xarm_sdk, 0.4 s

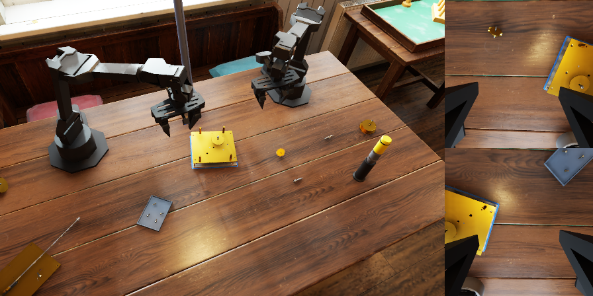R 318 -157 263, -2 -2 -100, 9 -100 2, 66. L 315 168 261, -1 5 -100, -6 -100 -5, 66. Camera 937 -359 1001, -54 31 -78, 42 91 7
right.set_servo_cartesian([318.2, -156.6, 263.0, 179.1, 1.2, 5.1])
right.set_gripper_position(850)
left.set_servo_cartesian([314.8, 168.0, 261.0, -177.4, 0.9, -3.3])
left.set_gripper_position(850)

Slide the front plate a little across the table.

left.set_servo_cartesian([312.8, 162.6, 256.7, -177.9, 0.8, -6.1])
